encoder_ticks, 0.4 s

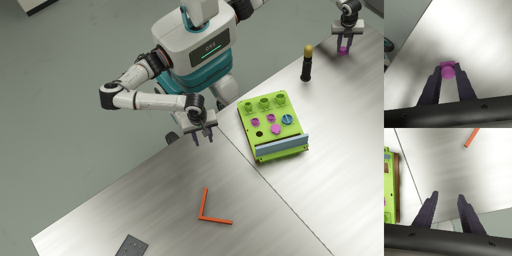R joints 138 48 -124 104 -59 88 69, 423 -257 170, -1 1 -100, -39 -92 -1, 43. L joints 124 89 -122 92 -90 91 -41, 379 560 28, 1 1 -100, 69 72 2, 28. Torso joints 207. Base. Camera 1211 -631 1663, -49 21 -85, 58 80 -14
3621,2599,641,3230,1376,3054,2831,43,3458,3058,661,3090,1026,3086,1582,28,207,0,0,2048

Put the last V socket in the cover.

3608,2599,654,3220,1391,3039,2822,49,3465,3055,674,3091,1029,3107,1586,16,207,0,0,2048
